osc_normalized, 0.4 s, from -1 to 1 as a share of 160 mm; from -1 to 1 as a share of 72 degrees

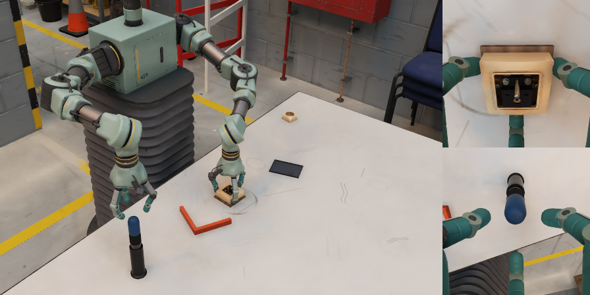R 535 -526 256, -1 0 -100, -82 -57 0, 61, tips 0 -39 147, 33 19 146, -33 19 147. L 531 -76 28, 1 0 -100, -91 -42 -1, 73, tips 0 46 146, 40 -22 146, -36 -21 146. Base. Camera 1404 -1256 1204, -51 65 -56, 78 62 2

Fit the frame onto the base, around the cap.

[0.000, 0.000, 0.000, 0.000, 0.000, 0.000, 0.14, 0.000, 0.000, 0.000, 0.000, 0.000, 0.000, 0.000, 0.000, 0.000, -0.010, 0.000, -0.011, 0.000, 0.000, 0.000, 0.18, 0.000, 0.000, 0.000, 0.000, 0.000, 0.000, 0.000, 0.000, 0.000, 0.000, 0.000, 0.000]
